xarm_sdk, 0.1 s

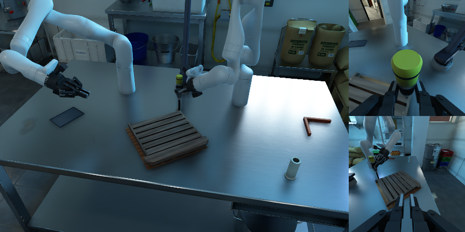R 520 -342 274, 0 93 -38, 100 0 0, 11. L 270 30 181, -48 -65 -59, -80 60 -1, 31. Camera 1415 218 914, -78 -15 -61, -19 98 0
right.set_servo_cartesian([519.9, -341.6, 274.2, -179.8, -67.8, 90.0])
right.set_gripper_position(109)
left.set_servo_cartesian([270.4, 30.0, 180.6, -179.5, -54.1, -127.3])
left.set_gripper_position(312)

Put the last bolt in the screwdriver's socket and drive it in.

right.set_servo_cartesian([519.8, -341.5, 274.5, -179.8, -67.8, 90.0])
left.set_servo_cartesian([270.7, 32.8, 181.1, -179.3, -54.2, -127.5])
left.set_gripper_position(4)
